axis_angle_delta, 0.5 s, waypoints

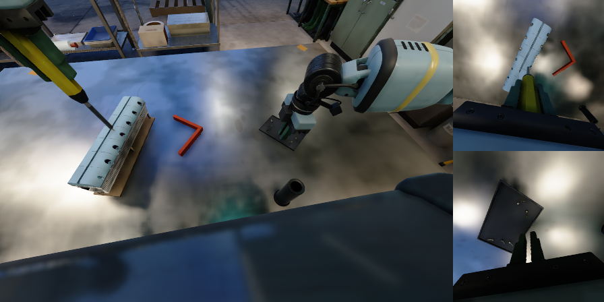R 482 -252 806, 2 8 -100, -100 10 -1, 10. L 531 257 1045, 0 -1 -100, 0 -100 1, 30. Base. Camera 207 -11 1210, 51 -9 -85, -17 -99 0

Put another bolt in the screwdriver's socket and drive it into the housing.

right position: -0.3 -2.1 -1.6; rotation: -0.39 0.11 -0.91 12.2; gripper: 1.0
left position: 0.0 0.0 0.1; rotation: 0.51 0.83 -0.23 0.1; gripper: 0.0
